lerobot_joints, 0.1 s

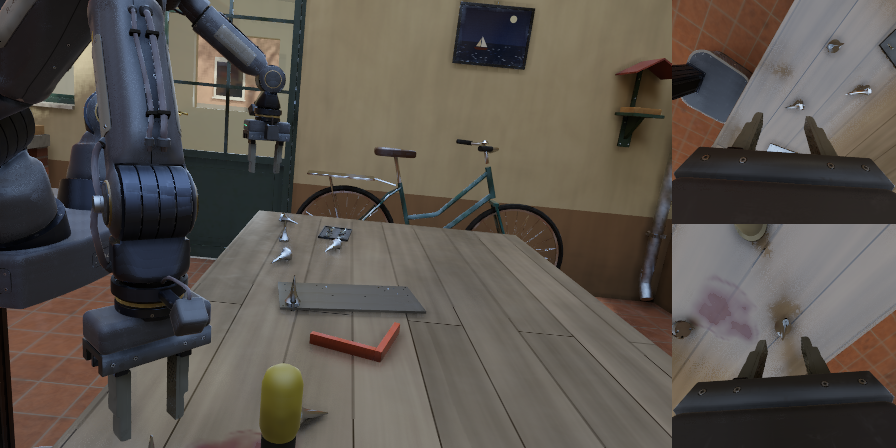R joints -1 43 -48 105 26 33 -13, 388 -422 89, 0 0 -100, -68 -74 0, 46. L joints 24 10 -6 107 -20 54 -80, 355 421 238, -1 0 -100, 87 50 -1, 56. Torso joints 549. Base. Camera 563 -873 415, -1 97 -23, 100 3 9
{"right_j1.pos": -0.7, "right_j2.pos": 42.7, "right_j3.pos": -47.5, "right_j4.pos": 105.4, "right_j5.pos": 26.5, "right_j6.pos": 32.6, "right_j7.pos": -13.2, "right_grip.pos": 42, "left_j1.pos": 24.4, "left_j2.pos": 10.3, "left_j3.pos": -5.6, "left_j4.pos": 106.9, "left_j5.pos": -20.1, "left_j6.pos": 54.4, "left_j7.pos": -79.6, "left_grip.pos": 51, "t1.pos": 549.5, "forward.pos": 0.0, "left.pos": 0.0, "turn_left.pos": 0.0}

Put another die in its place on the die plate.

{"right_j1.pos": 0.2, "right_j2.pos": 43.6, "right_j3.pos": -46.6, "right_j4.pos": 105.2, "right_j5.pos": 27.0, "right_j6.pos": 31.6, "right_j7.pos": -13.5, "right_grip.pos": 42, "left_j1.pos": 24.4, "left_j2.pos": 10.3, "left_j3.pos": -5.6, "left_j4.pos": 106.9, "left_j5.pos": -20.1, "left_j6.pos": 54.5, "left_j7.pos": -79.6, "left_grip.pos": 51, "t1.pos": 549.4, "forward.pos": 0.0, "left.pos": 0.0, "turn_left.pos": 0.0}
